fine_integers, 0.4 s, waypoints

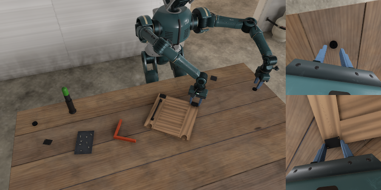R 532 -16 796, 2 -2 -100, -63 -77 0, 45. L 519 469 810, 0 0 -100, 94 -35 0, 42. Base. Camera 1299 -617 1847, -65 21 -73, 30 95 0
53191,-1592,79579,29468,-10502,460,4540,51866,46897,81048,25759,17952,24,4172,0,0,0

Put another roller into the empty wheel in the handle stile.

53122,-1828,79328,29436,-10489,402,3413,51872,46891,81001,25767,17955,5,4172,-18,-15,0
